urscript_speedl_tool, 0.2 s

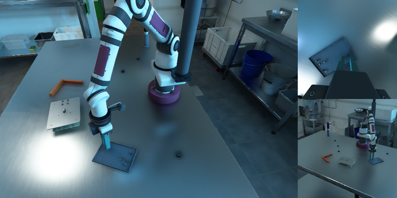R -165 559 344, -5 100 -4, -60 0 80, 16. Camera 588, 0 68 73, 100 0 0

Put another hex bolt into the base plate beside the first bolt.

speedl(in_tool([-0.015, -0.003, 0.022, 0.00, 0.00, 0.04]), a=5)
rq_move(204)
